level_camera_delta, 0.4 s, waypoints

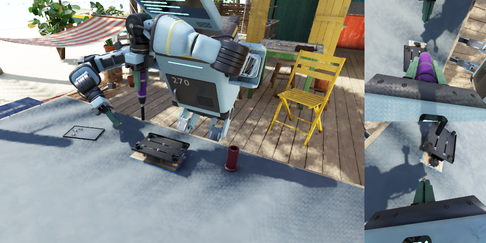R -252 485 870, 64 67 -37, 1 -49 -87, 3. L -139 302 836, -2 100 2, 48 0 88, 33. Base. Camera 566, 2 47 88, 100 -4 0

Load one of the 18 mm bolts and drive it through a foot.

R550485496523527442497 L470489524501500501467 B500500500
